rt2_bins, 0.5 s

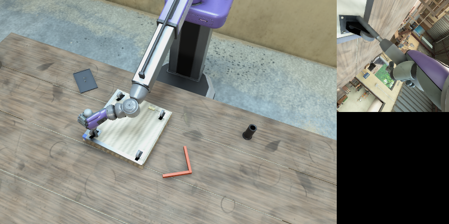R 872 -218 185, -9 -99 -6, 98 -8 -18, 0, tips 34 65 102, 18 32 74, 6 29 74, -8 26 69, -20 27 70. Base. Camera 1275 283 1107, -51 -14 -85, -35 94 5

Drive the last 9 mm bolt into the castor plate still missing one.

0 128 128 138 128 128 128 254 128 128 128 128 128 128 128 128 128 128 128 128 128 128 128 128 128 128
